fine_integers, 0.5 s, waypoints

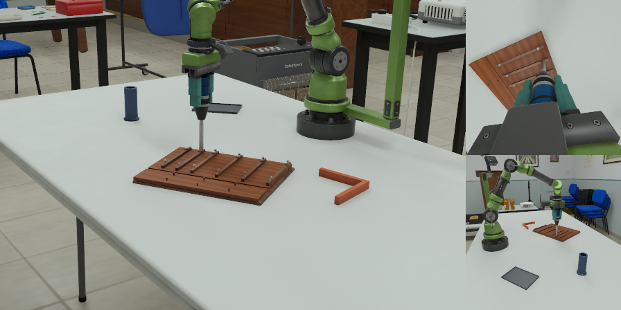R 435 3 158, 0 0 -100, -94 -35 0, 38. Camera 1341 1396 598, -55 -76 -33, -81 58 2
43481,326,15755,-25816,17878,-25,3768

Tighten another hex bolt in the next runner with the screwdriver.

43407,333,16157,-25803,17873,-32,0
